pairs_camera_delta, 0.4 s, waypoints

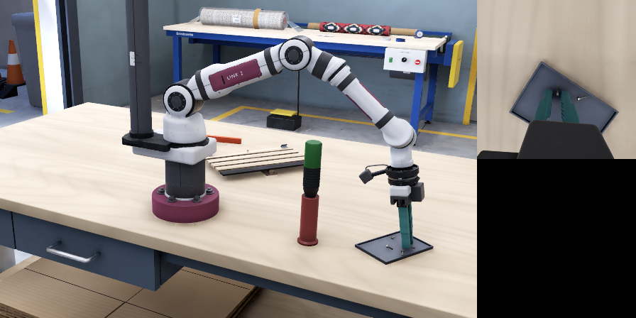R 378 183 1300, 13 96 23, -50 27 -82, 13. Camera 600, 2 -95 -32

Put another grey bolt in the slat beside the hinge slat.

position x=-1 y=+2 z=+0 grip=-13
